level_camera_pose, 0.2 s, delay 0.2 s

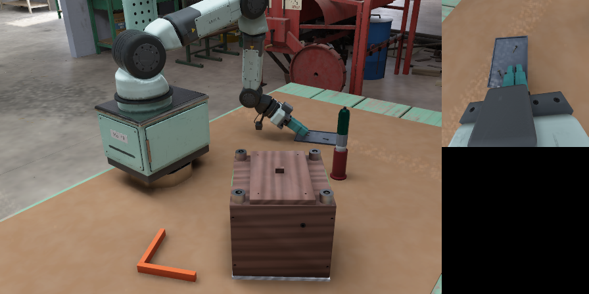R 261 602 1305, 80 58 -14, -18 0 -98, 6. Camera 634, -2 45 89, 100 4 0
R565650576580558486482500402006

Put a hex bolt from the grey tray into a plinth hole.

R563640561569572501501500400000
